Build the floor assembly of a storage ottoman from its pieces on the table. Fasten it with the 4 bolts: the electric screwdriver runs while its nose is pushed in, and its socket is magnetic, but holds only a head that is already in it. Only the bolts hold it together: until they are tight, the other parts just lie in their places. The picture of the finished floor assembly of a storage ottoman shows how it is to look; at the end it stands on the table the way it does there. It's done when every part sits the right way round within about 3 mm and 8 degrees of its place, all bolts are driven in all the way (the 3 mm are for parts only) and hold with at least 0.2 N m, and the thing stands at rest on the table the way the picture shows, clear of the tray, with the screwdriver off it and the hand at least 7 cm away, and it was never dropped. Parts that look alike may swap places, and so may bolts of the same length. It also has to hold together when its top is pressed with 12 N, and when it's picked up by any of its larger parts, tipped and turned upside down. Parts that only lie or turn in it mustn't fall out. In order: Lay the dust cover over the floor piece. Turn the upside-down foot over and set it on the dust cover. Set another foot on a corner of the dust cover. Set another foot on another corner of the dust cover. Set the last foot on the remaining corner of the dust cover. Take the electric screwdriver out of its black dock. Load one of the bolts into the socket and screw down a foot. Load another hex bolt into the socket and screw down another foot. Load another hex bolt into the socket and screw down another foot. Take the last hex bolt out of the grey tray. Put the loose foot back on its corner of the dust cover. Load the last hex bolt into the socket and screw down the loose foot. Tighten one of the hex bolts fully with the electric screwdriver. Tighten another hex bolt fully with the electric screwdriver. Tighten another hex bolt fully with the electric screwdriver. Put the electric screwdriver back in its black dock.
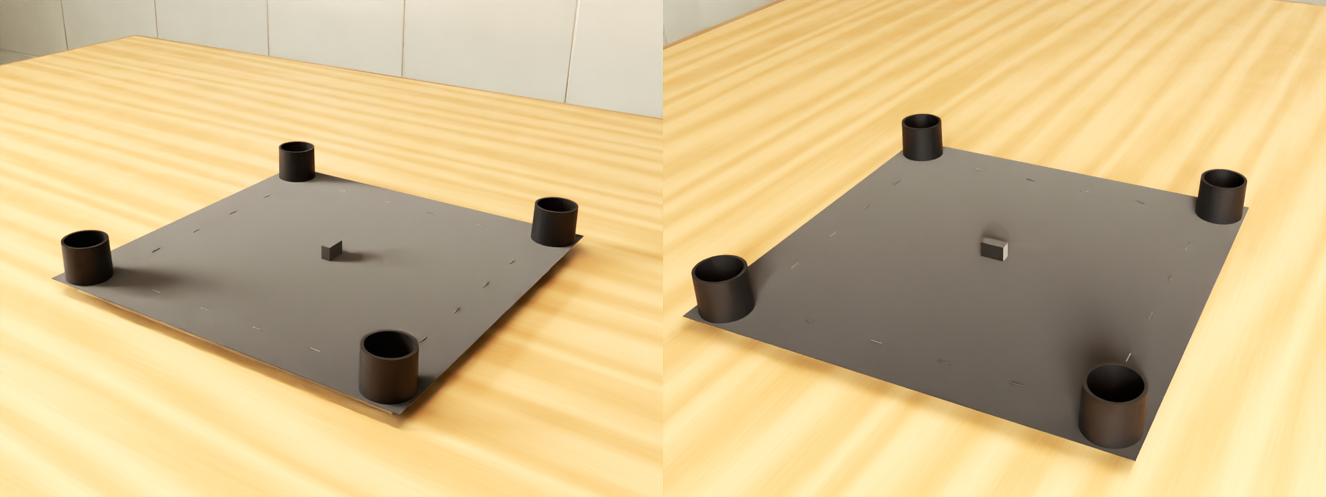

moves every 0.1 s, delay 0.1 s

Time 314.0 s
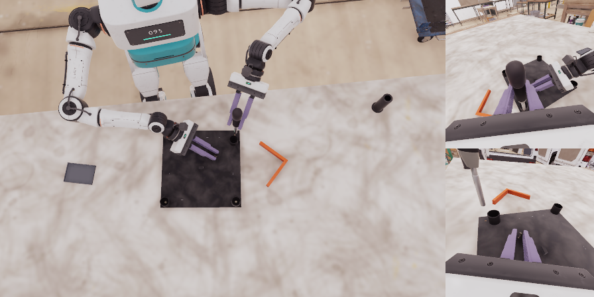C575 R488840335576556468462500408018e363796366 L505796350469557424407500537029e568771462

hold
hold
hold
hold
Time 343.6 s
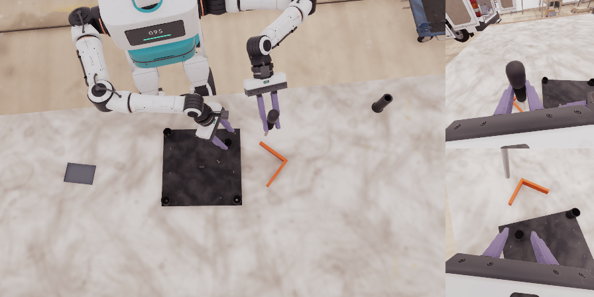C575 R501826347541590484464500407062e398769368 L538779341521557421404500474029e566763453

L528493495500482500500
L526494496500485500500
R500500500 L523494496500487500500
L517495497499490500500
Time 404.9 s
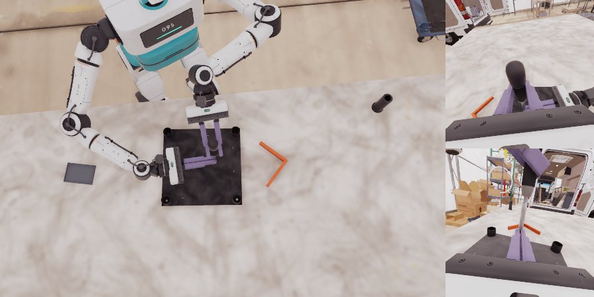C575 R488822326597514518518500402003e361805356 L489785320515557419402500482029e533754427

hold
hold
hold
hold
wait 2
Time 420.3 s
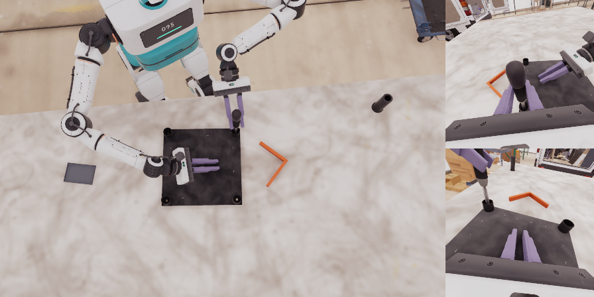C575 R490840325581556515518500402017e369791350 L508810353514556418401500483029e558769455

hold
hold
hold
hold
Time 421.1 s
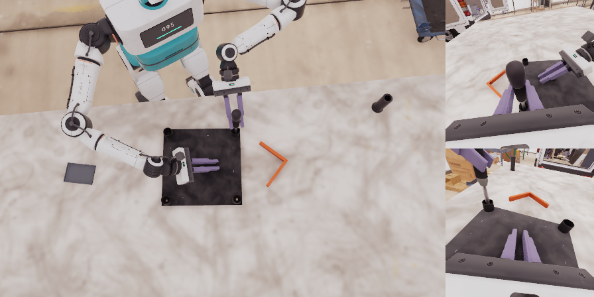C575 R490840325581556515518500402017e369791350 L508809353514556419401501484029e558776454

hold
hold
hold
hold
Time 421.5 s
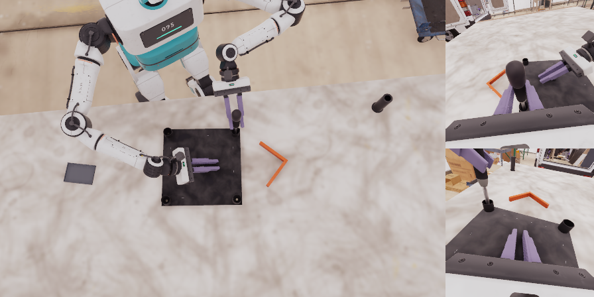C575 R490840325581556515518500402017e369790349 L508810353514556418401500484029e558779455

hold
hold
hold
hold
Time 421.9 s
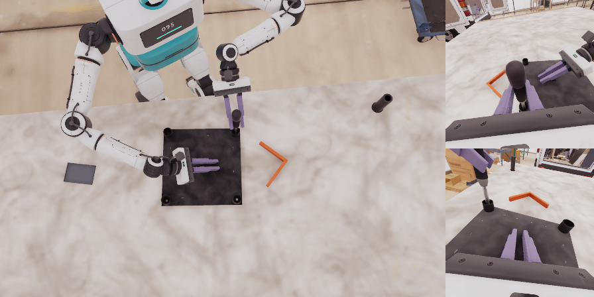C575 R490840325581556515518500402017e369790349 L508809353514556418401500484029e558779455

hold
hold
hold
hold
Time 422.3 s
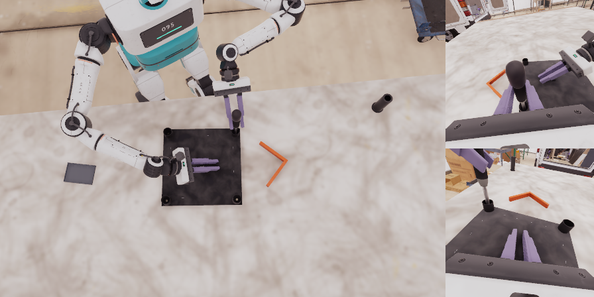C575 R490840325581556515518500402017e369790349 L508809353514556418401500484029e558779455

hold
hold
hold
hold
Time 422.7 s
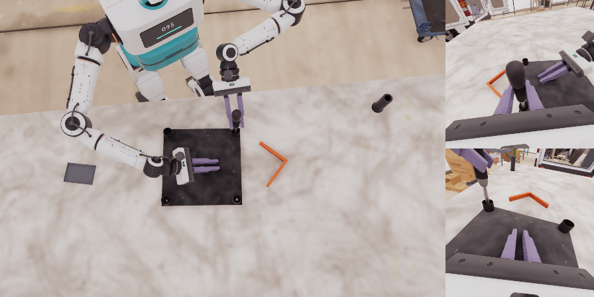C575 R490840325581556515518500402017e369790349 L508809353514556418401500484029e558779455

hold
hold
hold
hold
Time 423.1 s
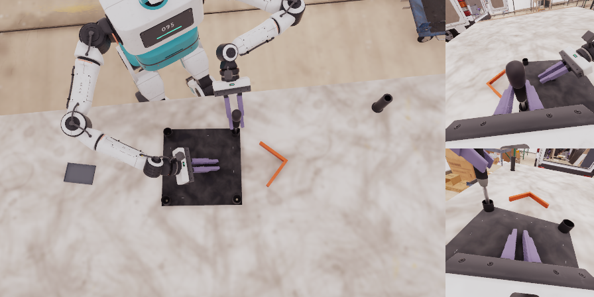C575 R490840325581556515518500402017e369790349 L508809353514556418401500484029e558779455

hold
hold
hold
hold
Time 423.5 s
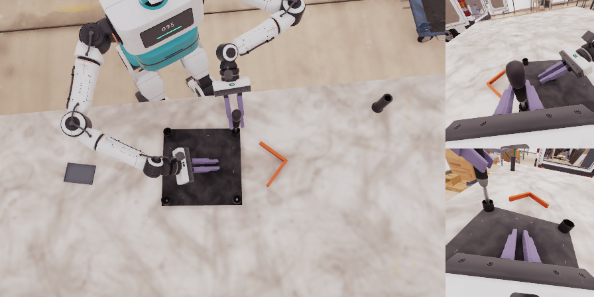C575 R490840325581556515518500402017e369790349 L508809353514556418401500484029e558779455

hold
hold
hold
hold
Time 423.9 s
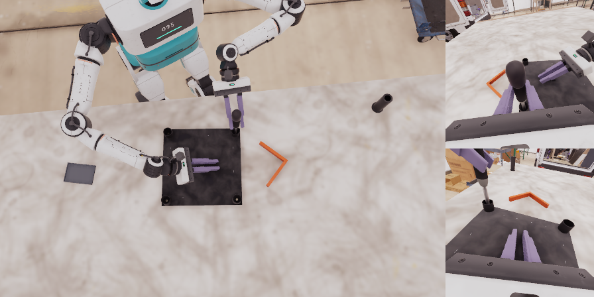C575 R490840325581556515518500402017e369790349 L508809353514556418401500484029e558779455

hold
hold
hold
hold
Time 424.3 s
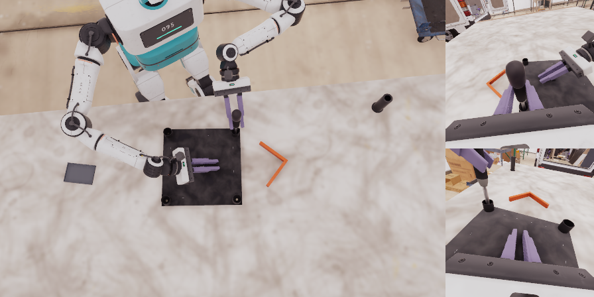C575 R490840325581556515518500402017e369790349 L508809353514556418401500484029e558779455

hold
hold
hold
hold
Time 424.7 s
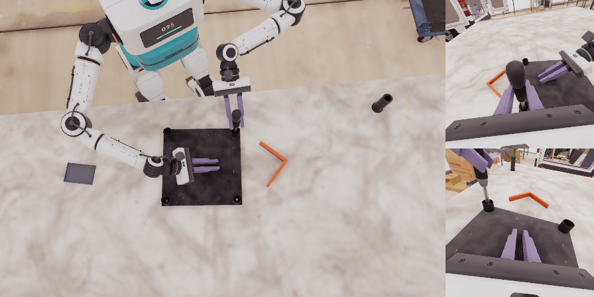C575 R490840325581556515518500402017e369790349 L508809353514556418401500484029e558779455

hold
L500505500
L500502500
L500498500
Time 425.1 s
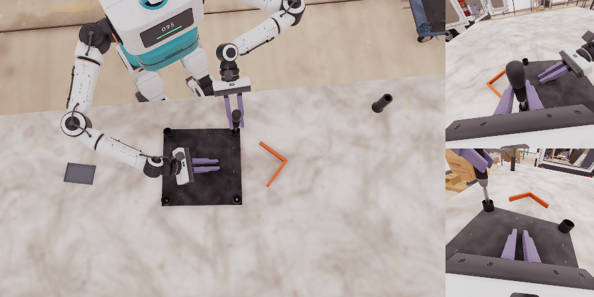C575 R490840325581556515518500402017e369790349 L508809353514556418401500484029e558779455

L500493500
L499487500
R499502501 L499477500
R499497501 L500474500
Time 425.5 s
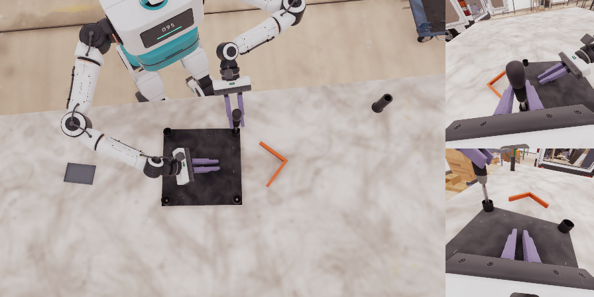C575 R490840325581556515518500402017e369790349 L508806353513556419401500484029e558777454

R499488500 L500470500
R500478500 L500467500
R500474500 L500473500
R501475500 L500483500
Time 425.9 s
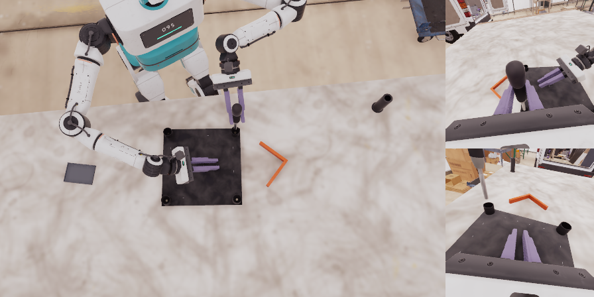C575 R489835325581557515518500402017e369787349 L508794353513557419401500484029e558770454

R501480500 L500492500
R500487501
L500499500
L500499500
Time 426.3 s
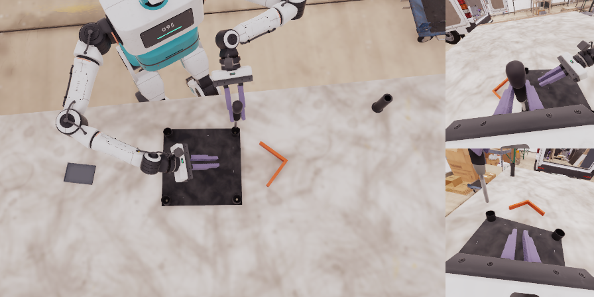C575 R490827325581557515518500402017e368783349 L508789353513557419401500484029e557768453

R500500499
hold
hold
R499500500 L499499499500501500500 B500500495
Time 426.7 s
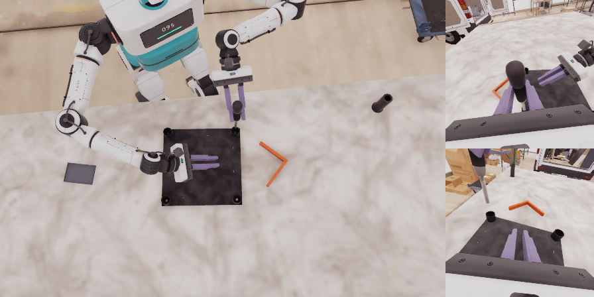C575 R489826325581557515518500402017e368783349 L508789353513557419401500484029e557768453

R492500497500502500500 L494499496500502500500 B500500482
R480500492500504500500 L484500490500504500500 B500500464
R470500489500506500500 L474500485500506499500 B500500449
R467500490500506500500 L472499485500506499500 B500500440
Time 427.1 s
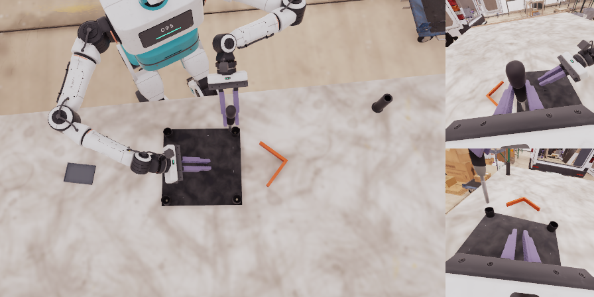C575 R478826321582557508510500400017e358783353 L499789347506557418400500493029e555768444

R473500494500505500500 L477498490499505500500 B500500436
R483500498 L486499495 B500500438
R495500500 L496500500 B500500445
R509500501500499500500 L507500503500499500500 B500500457
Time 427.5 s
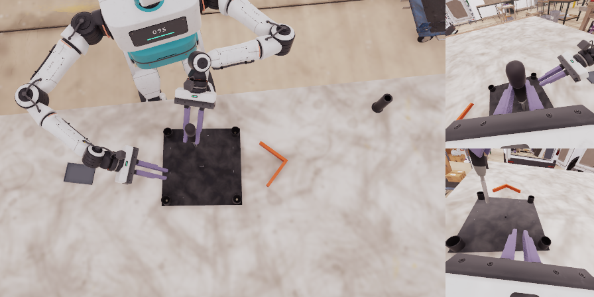C575 R438826313581557486483500401017e329782374 L465789332485556419402501518029e543767415

R521500501500496500500 L519499505500497500500 B500500474
R531500501500494500500 L528499507500495501500
R535500501500494500500 L531499507500494501500
R529500502500495501500e521498486 L525499506500495500500
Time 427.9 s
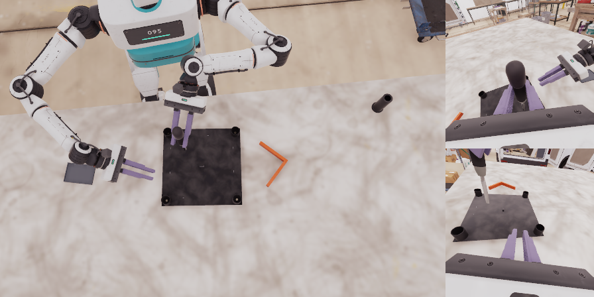C575 R434826313581557485481500402017e330783377 L462789332482556419402500522029e545768411

R515500501500497501500 L513499504500496499500
R505500500500499500500 L505499502
L500499501500500500500
hold
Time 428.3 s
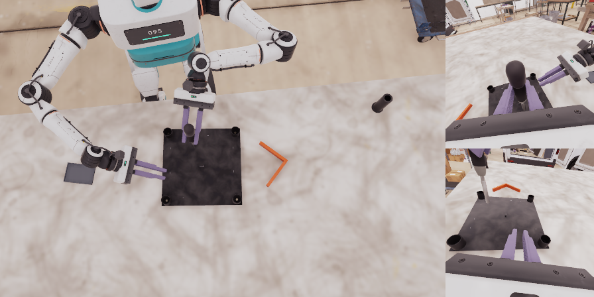C575 R440826313581557488485500401017e333783375 L467789333486556418401501517029e546768412

L500499500
hold
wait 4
R502500501 L498499502
R505500503500499498500 L494499504500501500500
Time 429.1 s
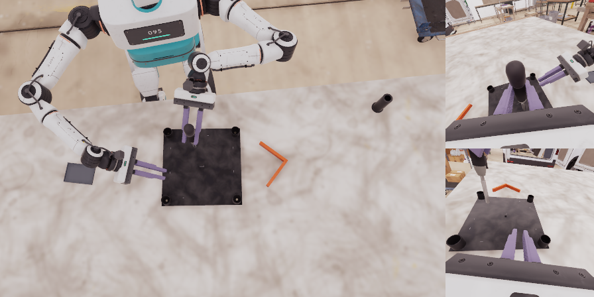C575 R441826313581557488485500401017e333783375 L467789333486556419402500517029e546768412

R511500507500496496500 L488499508500502500500
R518500512499494493500 L481500513500503500500
R525500516499493490500 L474500518500504500500
R530502520499492488500 L466500522500506500500
